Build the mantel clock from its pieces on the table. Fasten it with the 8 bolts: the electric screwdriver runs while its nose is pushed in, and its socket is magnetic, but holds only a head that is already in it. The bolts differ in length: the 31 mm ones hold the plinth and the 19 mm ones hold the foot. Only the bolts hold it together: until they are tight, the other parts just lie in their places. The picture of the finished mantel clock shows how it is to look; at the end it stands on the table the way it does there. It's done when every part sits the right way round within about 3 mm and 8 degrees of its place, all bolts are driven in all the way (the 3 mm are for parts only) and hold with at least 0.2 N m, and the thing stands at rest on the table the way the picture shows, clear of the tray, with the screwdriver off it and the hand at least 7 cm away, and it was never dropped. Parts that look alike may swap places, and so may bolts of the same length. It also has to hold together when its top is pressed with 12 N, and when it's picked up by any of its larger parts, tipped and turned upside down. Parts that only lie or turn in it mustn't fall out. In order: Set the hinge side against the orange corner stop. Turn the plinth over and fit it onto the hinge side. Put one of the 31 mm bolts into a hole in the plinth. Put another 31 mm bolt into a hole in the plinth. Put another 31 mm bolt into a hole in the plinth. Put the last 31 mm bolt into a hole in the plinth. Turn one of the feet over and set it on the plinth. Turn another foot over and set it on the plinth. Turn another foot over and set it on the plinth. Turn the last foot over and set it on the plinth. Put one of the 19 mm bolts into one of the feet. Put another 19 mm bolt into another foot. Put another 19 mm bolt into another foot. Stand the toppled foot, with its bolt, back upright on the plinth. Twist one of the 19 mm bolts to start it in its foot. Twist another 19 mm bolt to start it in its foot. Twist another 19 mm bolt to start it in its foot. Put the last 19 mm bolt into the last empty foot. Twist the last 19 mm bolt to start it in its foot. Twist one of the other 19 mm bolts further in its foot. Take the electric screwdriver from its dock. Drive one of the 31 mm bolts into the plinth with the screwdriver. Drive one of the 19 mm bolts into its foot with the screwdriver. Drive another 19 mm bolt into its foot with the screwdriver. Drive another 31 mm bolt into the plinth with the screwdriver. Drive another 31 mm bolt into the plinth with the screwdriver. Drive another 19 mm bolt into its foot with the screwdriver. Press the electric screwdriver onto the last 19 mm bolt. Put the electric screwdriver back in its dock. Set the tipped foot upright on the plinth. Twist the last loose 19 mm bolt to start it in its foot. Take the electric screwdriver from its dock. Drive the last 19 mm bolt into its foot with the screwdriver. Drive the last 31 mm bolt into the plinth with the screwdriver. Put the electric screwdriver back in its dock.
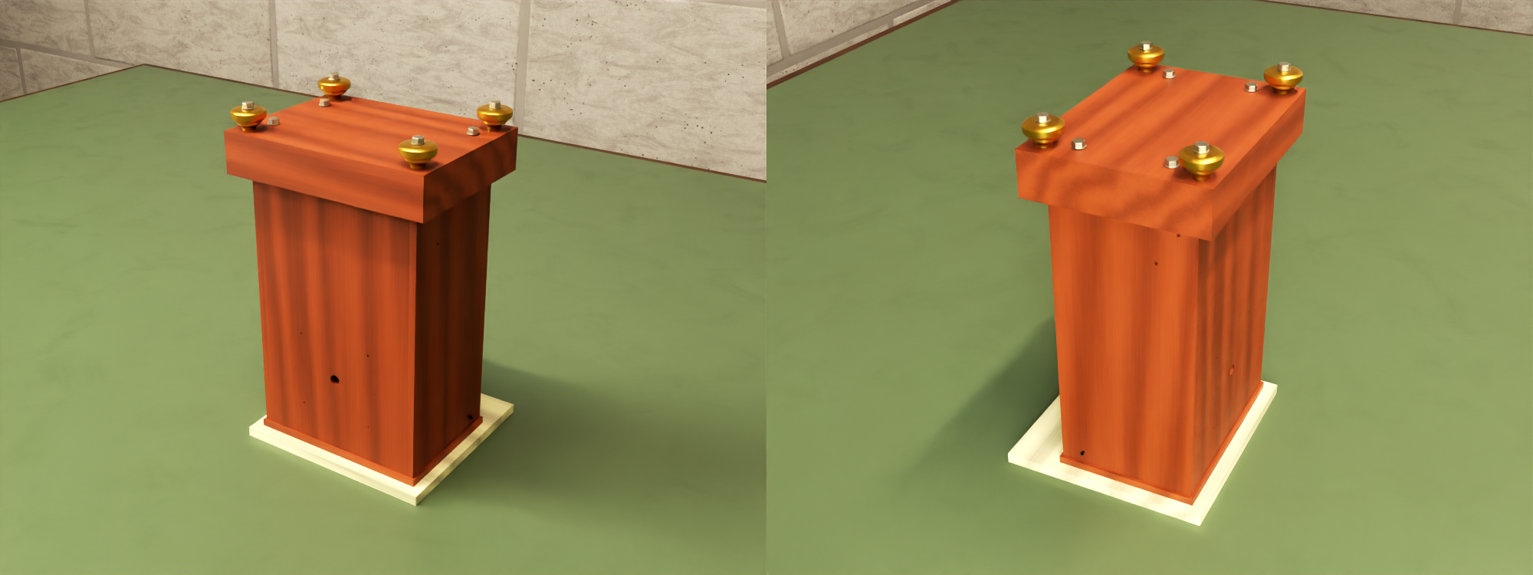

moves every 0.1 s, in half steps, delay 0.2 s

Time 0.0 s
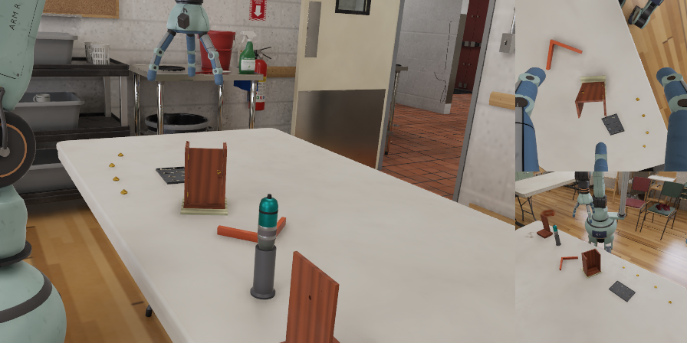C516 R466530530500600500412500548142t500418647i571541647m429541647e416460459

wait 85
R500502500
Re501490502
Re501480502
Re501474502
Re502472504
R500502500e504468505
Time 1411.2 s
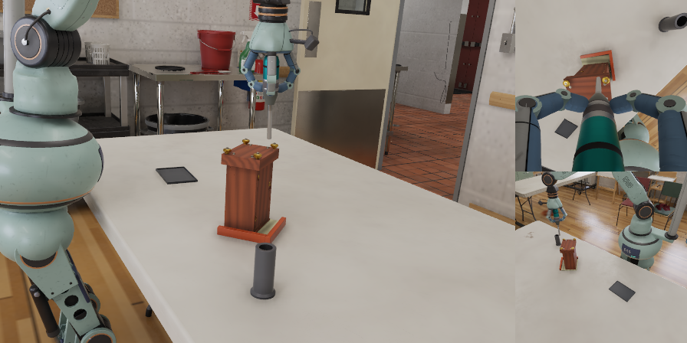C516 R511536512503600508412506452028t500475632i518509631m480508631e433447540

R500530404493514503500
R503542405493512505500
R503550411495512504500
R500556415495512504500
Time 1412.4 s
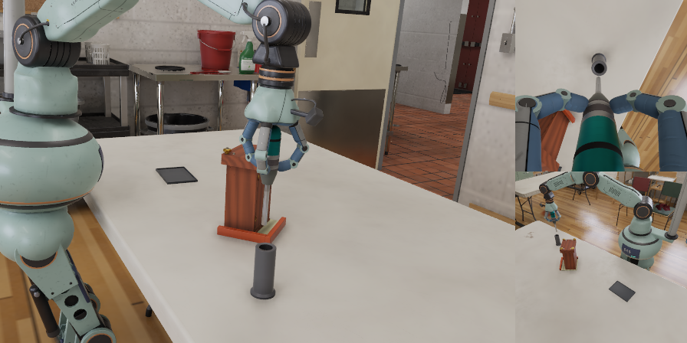C516 R510563460497600499404496474028t500475632i518509631m480508631e446478512

Rt500511494
hold
hold
hold
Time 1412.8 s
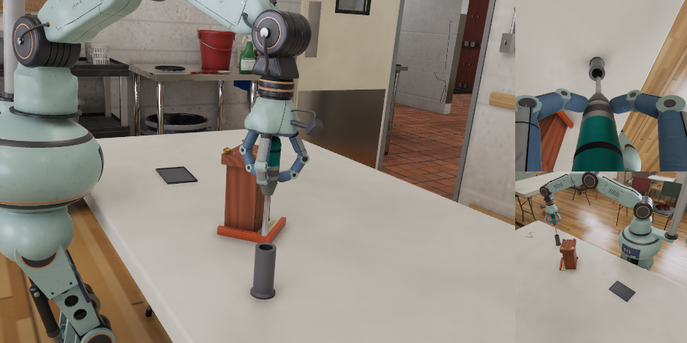C516 R511566459497600498403497474028t500475632i518509631m480508631e446479511

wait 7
Ri492495495
hold
hold
hold
hold
Rm515489489
hold
hold
Rm514489489
hold
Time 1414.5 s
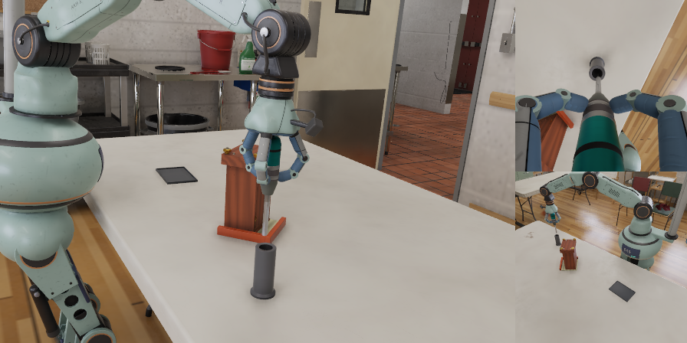C516 R511566459497600498403497474028t500475632i518509631m480508631e446479512

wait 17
Ri492496496
hold
hold
hold
hold
hold
hold
hold
hold
hold
R502508499
R503524497
R503540497
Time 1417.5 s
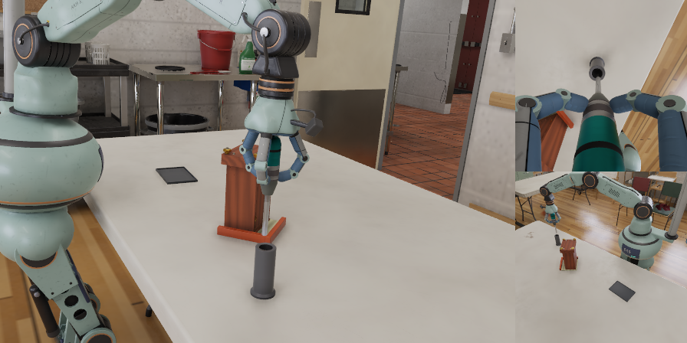C516 R511566459497600498403497474029t500475632i518509631m480508631e446480511

R504552498
R503556501
R501558502
R501554502
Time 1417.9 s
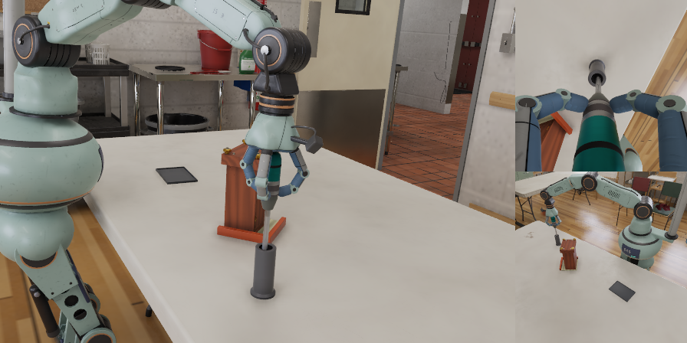C516 R512576459497600498403496474029t500475632i518509631m480508631e448486510

R500548500
R500538500
R500530500
R500516500
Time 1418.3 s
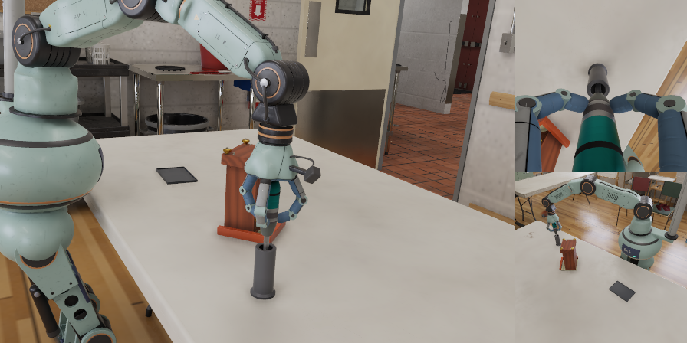C516 R512588459497600498403496474029t500475632i518509631m480508631e450491509

hold
R500498500501500497500
hold
hold
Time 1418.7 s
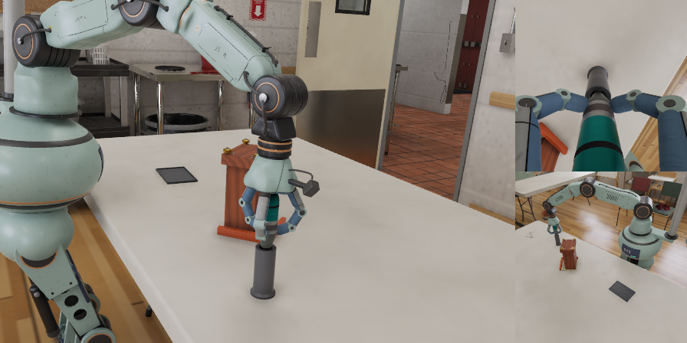C516 R512591459497600498403497474029t500475632i518509631m480508631e450493508

hold
R500500500i492495495
R498502501
R498502501
R500502500
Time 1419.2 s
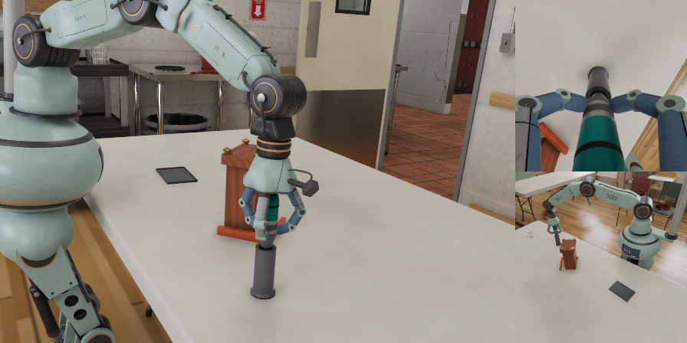C516 R512591459498600499403498474029t500475632i518509631m480508631e450493508

R500502500
R500502500t500510494
R500502500
R500504500
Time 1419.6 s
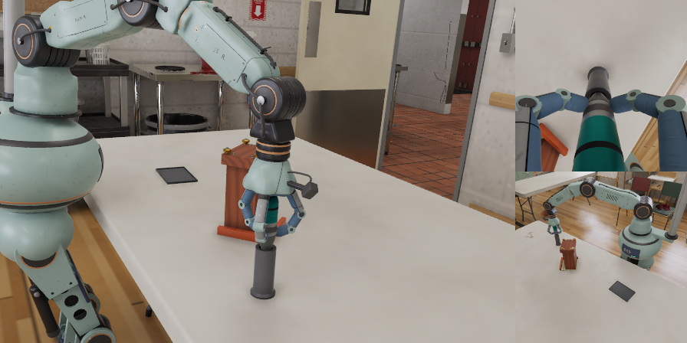C516 R512592459498600499403498474029t500475632i518509631m480508631e450493508

Rt500511494
R500502500
R500502500
R500504500
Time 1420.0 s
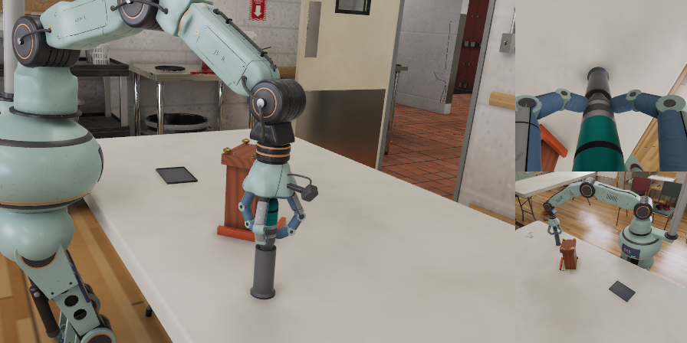C516 R512593459498600499403498474029t500475632i518509631m480508631e450494508

R500504500
Rm513489490
R500502500
hold
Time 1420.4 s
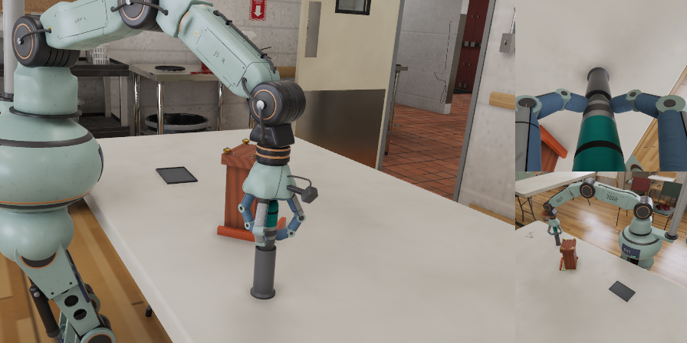C516 R512594459498600499403498474028t500475631i518509631m480508631e451494508

Rm514489490
R500502500
hold
Rm514489489
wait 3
R500504500t500510495i492496495m513490491
Rt500504498i497498498m506496497
Rt500499500i501500500m500500501
Rt500498500i502501500m499501500
Rt500499500i500501500m500499500
Rt500498500i502501500m498500500
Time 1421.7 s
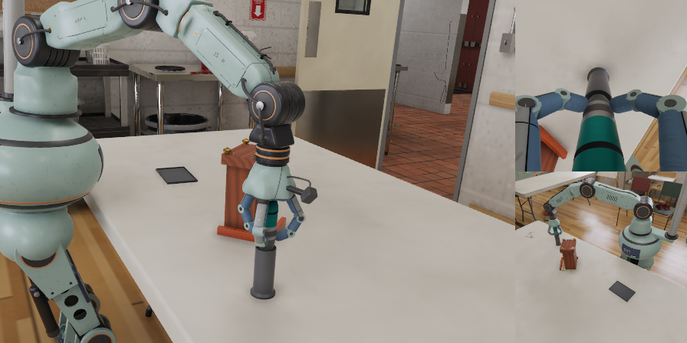C516 R512594459498600499403498474032t500473631i520510631m479509631e451494508

Rt500494501i508505501m493504501
Rt500491504i511507504m490507504
Rt500494503i508506503m492508503
Rt500498502m496505502
Rt500500502i503503504m497503504
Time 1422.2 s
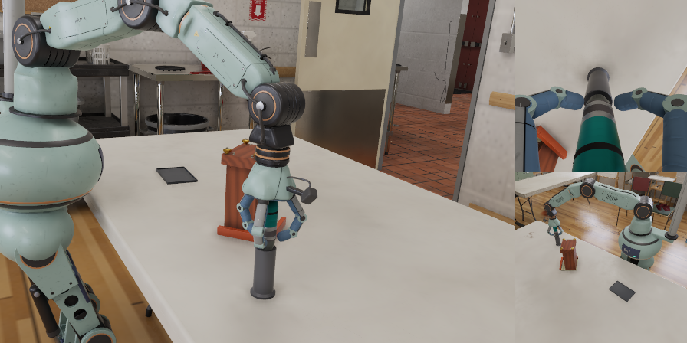C516 R512594459498600499403498474048t500466634i527515634m472514633e451494508

Rt500496507i506504509m494504509
Rt500494508m495503508
hold
hold
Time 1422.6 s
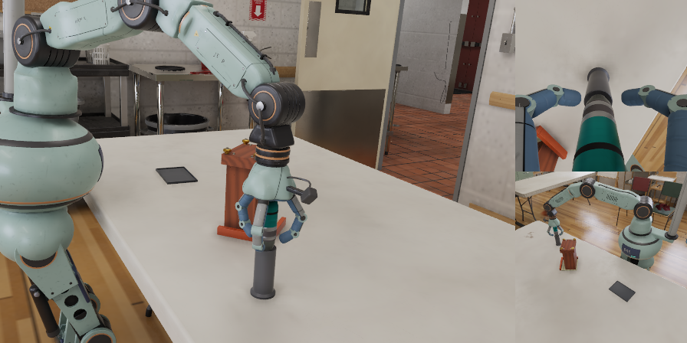C516 R512594459498600499403498474060t500463639i533519640m466519640e451494508

hold
hold
hold
R500500500
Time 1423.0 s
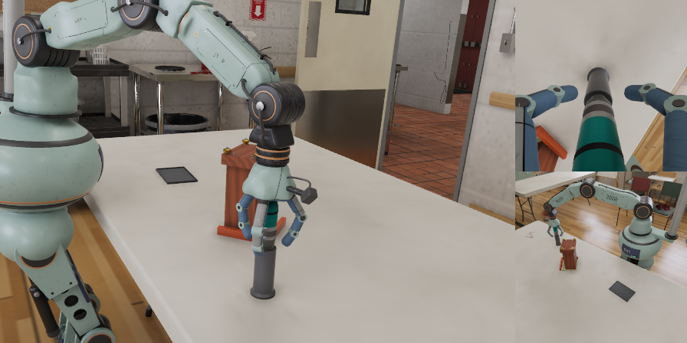C516 R512594459498600499403498474065t500460643i535520643m464520643e451494508

R500488500
R502472499
R500452500
R499438503
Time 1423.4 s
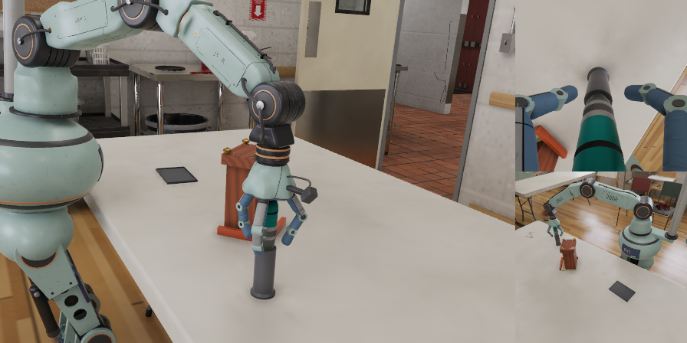C516 R512593459498600499403498474065t500459643i535520643m464520643e450493508

R499432503
R500432500
R501436497
R501446497
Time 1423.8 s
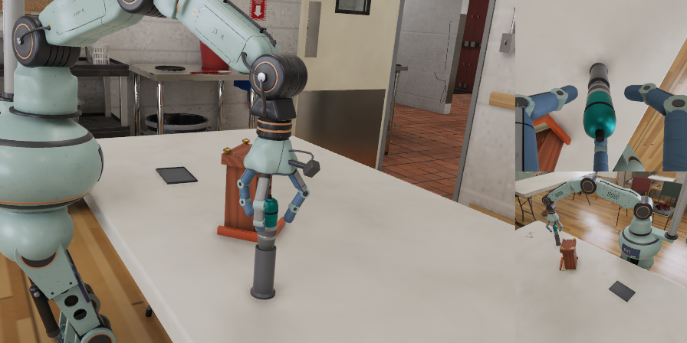C516 R512579459498600498403498474065t500459643i535520643m464520643e448484510

R499456498
R500462500
R500478500
hold
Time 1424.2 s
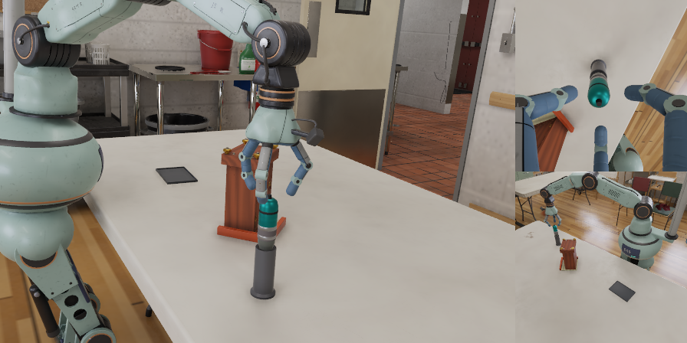C516 R512567459498600499403498474065t500459643i535520643m464520643e446480511

hold
hold
hold
hold
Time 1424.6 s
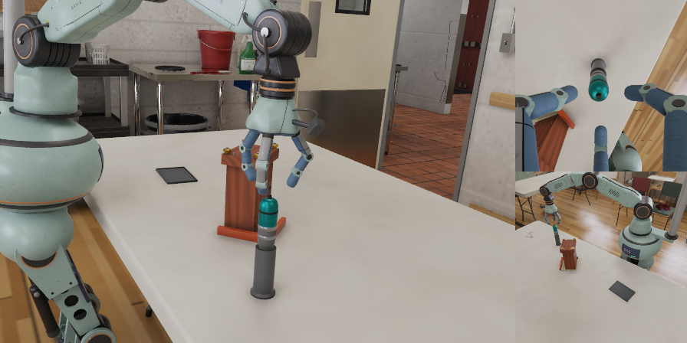C516 R512566459498600499403498474065t500459643i535520643m464520643e446480511

hold
hold
hold
hold
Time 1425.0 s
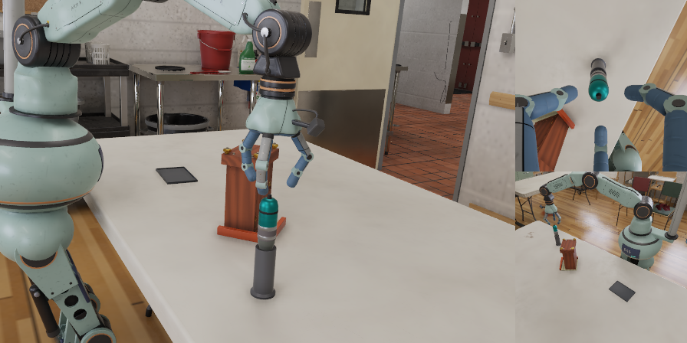C516 R512566459498600499403498474065t500459643i535520643m464520643e446480511

hold
hold
hold
hold
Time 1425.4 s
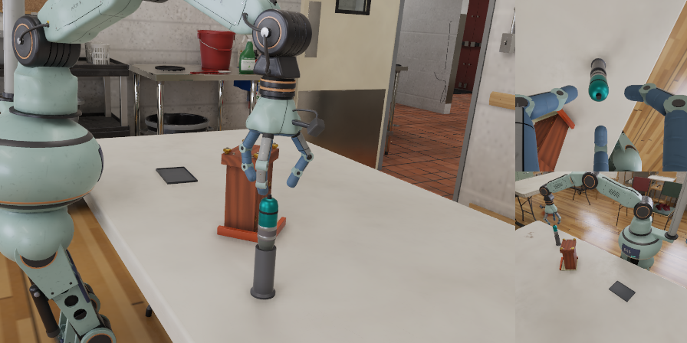C516 R512566459498600499403498474065t500459643i535520643m464520643e446480511

done
